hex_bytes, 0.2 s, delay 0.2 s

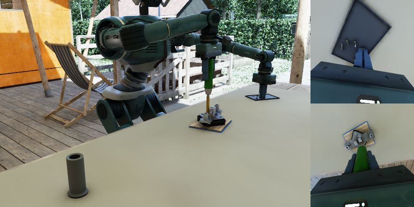R 199 183 1061, 2 100 0, -67 1 -74, 31. L 564 364 1454, 0 100 0, 57 0 -82, 3. Base. Camera 379, 0 26 96, 100 1 0

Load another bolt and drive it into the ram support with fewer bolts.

800801806800800800FFF800800800800800800FF8800800800
